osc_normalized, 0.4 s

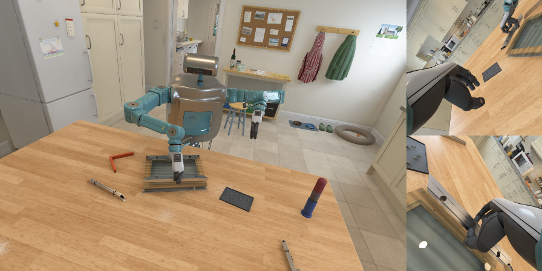R 670 -214 831, -7 -7 -100, 100 -3 -6, 10, tips 18 29 107, 18 63 108, 7 45 63. L 534 219 975, 21 -1 -98, -86 47 -19, 30, tips 15 -25 124, 24 -69 126, 6 -69 125. Base. Camera 1419 -347 1501, -83 27 -48, 25 96 10

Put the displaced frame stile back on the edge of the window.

[-0.001, 0.001, -0.016, 0.000, 0.000, 0.000, 1.00, 0.000, 0.000, 0.000, 0.000, 0.000, 0.000, 0.000, 0.000, 0.000, -0.033, 0.266, -0.116, 0.012, 0.263, 0.075, 0.38, 0.000, 0.000, 0.000, 0.000, 0.000, 0.000, 0.000, 0.000, 0.000, 0.000, 0.000, 0.000]
